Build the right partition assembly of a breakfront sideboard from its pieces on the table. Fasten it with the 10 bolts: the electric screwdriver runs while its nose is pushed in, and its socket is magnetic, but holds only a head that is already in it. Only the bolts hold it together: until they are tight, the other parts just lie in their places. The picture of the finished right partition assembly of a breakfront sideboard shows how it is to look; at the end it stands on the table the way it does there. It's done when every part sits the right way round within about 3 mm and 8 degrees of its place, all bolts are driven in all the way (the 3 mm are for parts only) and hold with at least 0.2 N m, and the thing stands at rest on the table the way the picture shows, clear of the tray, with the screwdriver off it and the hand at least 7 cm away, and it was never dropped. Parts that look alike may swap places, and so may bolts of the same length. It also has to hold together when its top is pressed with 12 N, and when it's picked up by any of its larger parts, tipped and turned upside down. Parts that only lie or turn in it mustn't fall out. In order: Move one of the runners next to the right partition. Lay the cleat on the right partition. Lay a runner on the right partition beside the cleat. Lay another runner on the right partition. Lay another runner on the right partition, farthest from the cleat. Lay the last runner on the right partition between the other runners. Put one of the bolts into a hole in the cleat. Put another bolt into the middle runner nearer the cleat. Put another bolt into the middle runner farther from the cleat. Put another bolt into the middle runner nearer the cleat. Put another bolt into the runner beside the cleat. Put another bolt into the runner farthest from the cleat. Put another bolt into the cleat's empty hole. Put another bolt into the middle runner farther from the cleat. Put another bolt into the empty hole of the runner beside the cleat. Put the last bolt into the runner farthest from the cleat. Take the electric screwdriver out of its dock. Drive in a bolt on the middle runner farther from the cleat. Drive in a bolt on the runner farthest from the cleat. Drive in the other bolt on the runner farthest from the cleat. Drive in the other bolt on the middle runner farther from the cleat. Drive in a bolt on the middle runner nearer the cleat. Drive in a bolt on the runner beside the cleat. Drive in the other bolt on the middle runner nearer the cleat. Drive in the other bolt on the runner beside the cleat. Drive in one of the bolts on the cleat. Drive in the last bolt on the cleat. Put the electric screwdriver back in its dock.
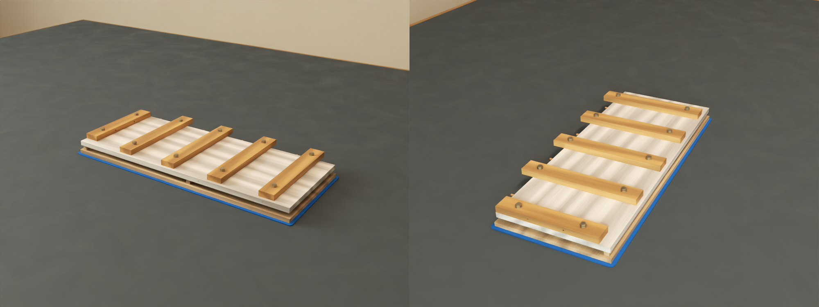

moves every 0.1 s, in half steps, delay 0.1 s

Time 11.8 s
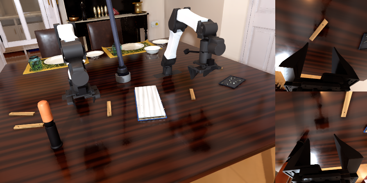C528 R434611438500600503593499538075 L570612494498600501592501538075

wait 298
R504500504496500502472 L494502495499502499472
R513500509488500505500 L484504488496504499500
R524504521478502507500 L469510481491510498500
R534506530469502508500 L454516473490514496500
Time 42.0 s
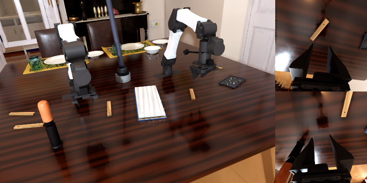C528 R436612440497600497593504537047 L567613492499600499594502535047

R542508540462504507500 L443520468488518495500
R548514548454506504500 L434522463487520494500
R548522558448508499500 L430524468487522494500
R544526565443510492500 L433522473488520495500
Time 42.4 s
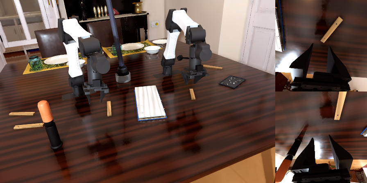C528 R446616450494595469593516532047 L555619486501600493598501521047

R535528569444510482500 L443518479489516498500
R528528568447510475500 L452512482490512496500
R516526560453510472500 L465506488491508498500
R509524550461508471500
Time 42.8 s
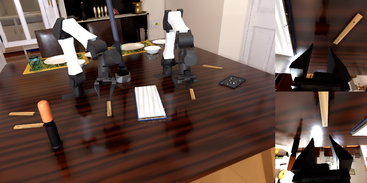C528 R452621463504579438597511521047 L545623483500599488599501512047

R502526540470506474500
R502534528480506480500 L499494499497500497500
R498540517487504488500
R496538507494502495500
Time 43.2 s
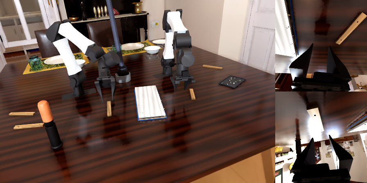C528 R453628469512568427599501517047 L545624483501599488599501511047

R495528503497500500500
R499518501
L499494499
hold
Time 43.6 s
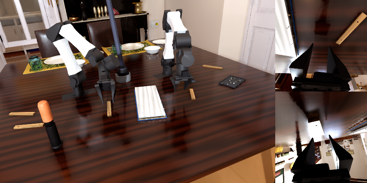C528 R453631469512567427599500517047 L545623483500599488599501511047

hold
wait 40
R496508502 L501494501497500497488
R497516503501500501500 L513496509500502497500
R499522504 L527500518505506497500
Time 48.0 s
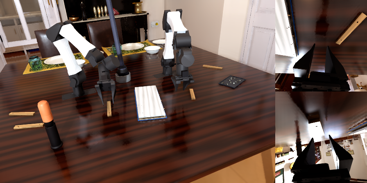C528 R452632469512567427599500517047 L545624483501599488599501511035

R500522506501500501500 L538510526511510496500
R500520503 L550520534515512498500
R500518503 L559526542518516497500
R497518503501500501500 L562526547520518499500
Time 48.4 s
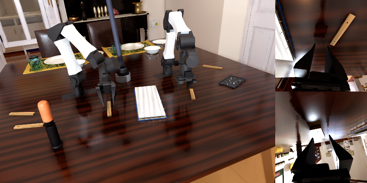C528 R453635469512568427599501517047 L553625488501600494600499502035

R497514503 L558528549520518502500
L551530545517516502500
L539536534513514501500
R499508501500500500460 L528538522508510499500
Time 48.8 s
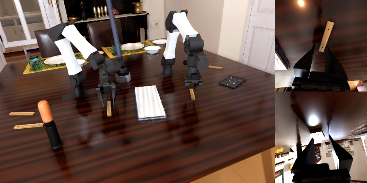C528 R453635469512568427599501517047 L563630494500600502600500491035

R499508501500500500460 L518538513
R497506503501500501460 L510532509
R497506503501500501480 L507522507
hold
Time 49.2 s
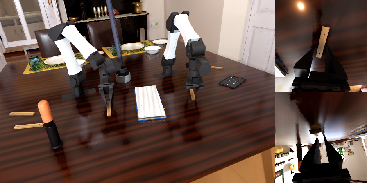C528 R453636469512568427599501517018 L564634496500600503599501489035

L507512504
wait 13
R499502501
R501484501500502500500 L506514502503500500500
R506464500499500499500 L504518501
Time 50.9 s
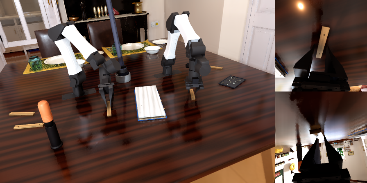C528 R452635470511568428599501516018 L564634495500600503599501489035

R509444492497494497500 L504518501
R517436483496484499500 L506516502500498500500
R527444473490470502500 L506516502
R533458460485460505500 L504516504
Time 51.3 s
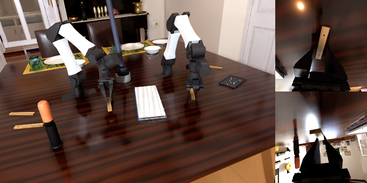C528 R454627467517566427596504526018 L564636495499600503599501490035

R535458448475452507500 L504512501
R537450440466448508500 L503512503
R530444439460450510500
R525440439454456513500 L503510503503500500465
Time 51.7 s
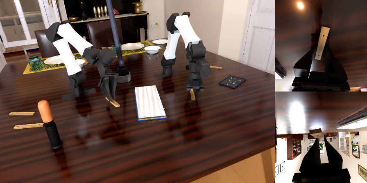C528 R461618456538553424582519554018 L564636495500600503599501490035

R518436441451460516500
R515428444449464516500
R509424447446468516500
R505420451443474516500
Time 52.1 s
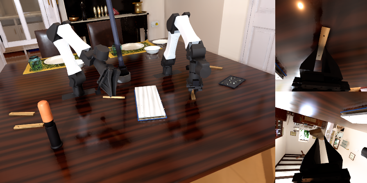C528 R465605445553532421563547562018 L564637495500600503599501490017

R499420456444478518500
R495422466449484516500
R491430474454488513500
R492440479461490511500
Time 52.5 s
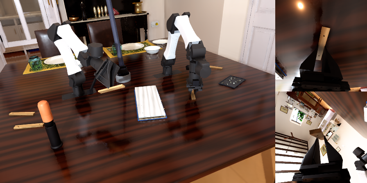C528 R465591438559512420549573547018 L564637495500600503599501490017

R492450485467494511500
R492460491472496507500
R494474498482496503500
R496486499492498501500
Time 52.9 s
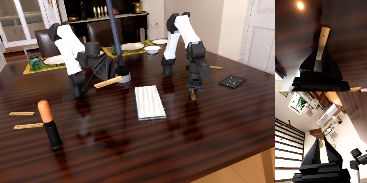C528 R464584435562502421543583535018 L564637495500600503599501490017

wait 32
L503506503
L506488500499500499500
L505464497497502497500
L491444492496508499500
L472432489493514502500
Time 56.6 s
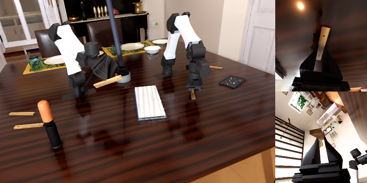C528 R463583435562502421543583535018 L564634496499600504599501489017

L442444494496528502500
L411466501499544501500
L391480505499558501500
L387486513496564502500
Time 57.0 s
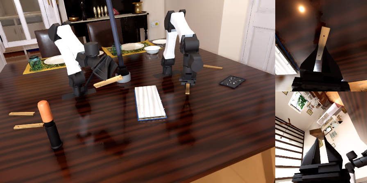C528 R463583435562502421543583535018 L552627495499600503595502468017

L388488524497566503500
L390488534499566501500
L392490541499566501500
L395490549499568501500
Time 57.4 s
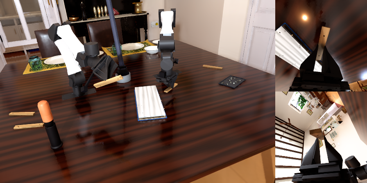C528 R463583435562502421543583535018 L530626499500600503572502431017

L404492554499566501500
L413492554499562501500
L425494554499558501500
L435496552499552501500
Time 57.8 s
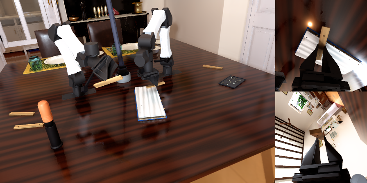C528 R463583435562502421543583535018 L512625509501600503536502407017

L451504547500544503500
L463514536499534501500
L479528527500522500500
L491534516503512500500
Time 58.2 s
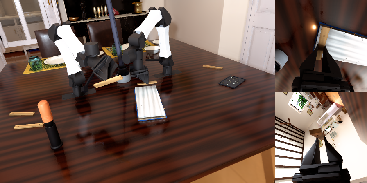C528 R463583435562502421543583535018 L503627517501600503510503401017

L496526507
L497516503
hold
L499510504503502497500
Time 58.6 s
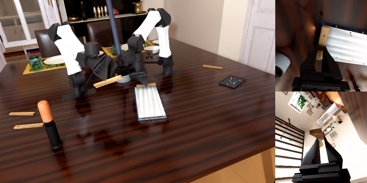C528 R463583435562502421543583535018 L503630518501600503508503400017

hold
hold
hold
hold
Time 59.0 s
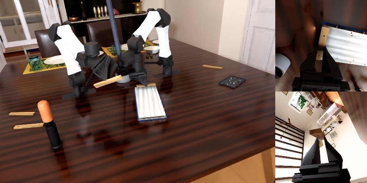C528 R463584435562502421543583535018 L503630518502600503508503400017

hold
hold
L500504500500500500500
L502500494497498500500
L504498490496498499500
L502498489
L502498489494498500500
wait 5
L502498491
hold
hold
L504500493
L505502494497498500500
L507504495
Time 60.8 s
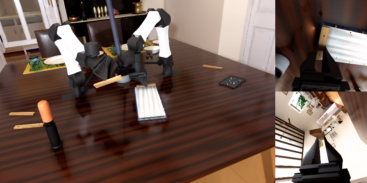C528 R463584435562502421543583535018 L503630517502600502508502400017

L507506495
L505508497
L507512498500500497500
L508514499502500494500
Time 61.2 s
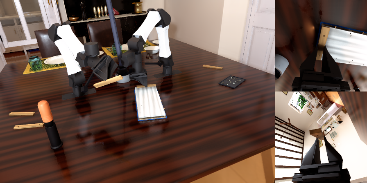C528 R463584435562502421543583535018 L503631517501600502509502400017

hold
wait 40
L506506500
L503502500500500500500
L501500499500500500514
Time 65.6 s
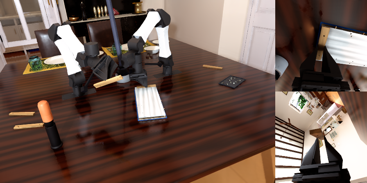C528 R463584435562502421543583535018 L503632517502600502509502400017

L501498499500500500500
hold
hold
R501498501501500499500 L500490497
R509512505511500496500 L497474497497502500500
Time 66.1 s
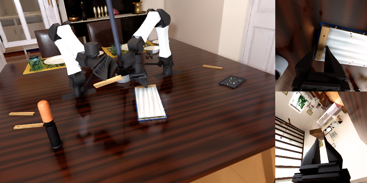C528 R464584435562502421543583535018 L503632517502600503509502400031

R516528509521502494500 L501456493
R525538517529502491500 L510444485496496502500
R533546526535504488500 L525448477496486502500
R535558536544506486500 L553470464499470499500
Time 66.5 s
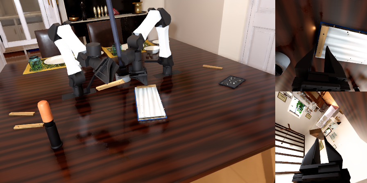C528 R466590438561511422547575547018 L504625516502600503510502401031

R536570547551508484500 L577488456500458497500
R533576559556514485500 L593496452500452497500
R531580570557518487500 L602500457500452497503
R528576580559524488500 L608502465503450497500
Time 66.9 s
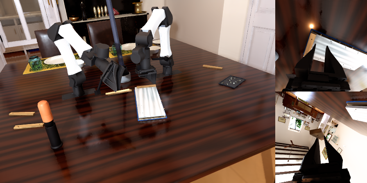C528 R473605449558533426557549566018 L519623508501600502537502407032

R520572587557530489500 L612500473503450497500
R514564590553536491500 L614500480501450499500
R504558592546540493500 L614500489501452499500
R497550591538544496500 L613502499501452499500
